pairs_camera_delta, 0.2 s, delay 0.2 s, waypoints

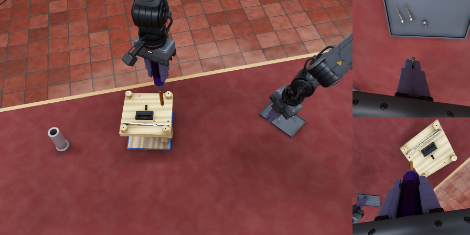R -50 -121 923, 4 55 84, -89 -37 28, 29. L 334 -1 1182, -26 50 83, 51 80 -32, 2. Base. Camera 1078, -4 -54 -84

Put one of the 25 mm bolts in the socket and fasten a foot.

R: position x=-1 y=+0 z=-1 rotation rx=+0.0 ry=-0.2 rz=-0.3 grip=-10 | L: position x=-61 y=-6 z=-24 rotation rx=-14.3 ry=+9.3 rz=+41.2 grip=-2
